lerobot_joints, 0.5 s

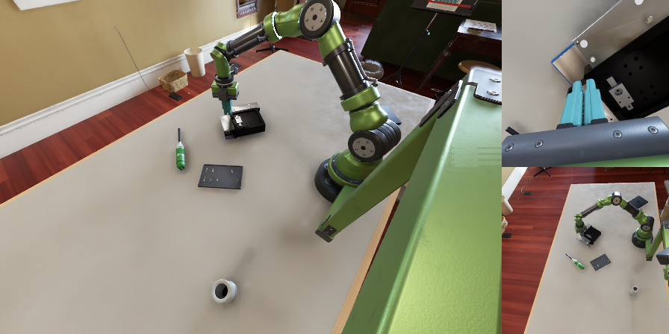R joints 13 47 25 77 -40 71 -125, 519 17 66, 1 -1 -100, -86 -51 -1, 6. Camera 28 444 537, 38 -45 -81, -76 -65 0
{"j1.pos": 13.2, "j2.pos": 46.7, "j3.pos": 24.8, "j4.pos": 76.5, "j5.pos": -40.5, "j6.pos": 71.5, "j7.pos": -125.2, "grip.pos": 7}

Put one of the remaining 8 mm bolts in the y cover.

{"j1.pos": 13.2, "j2.pos": 47.1, "j3.pos": 24.7, "j4.pos": 76.7, "j5.pos": -40.5, "j6.pos": 70.8, "j7.pos": -124.8, "grip.pos": 0}
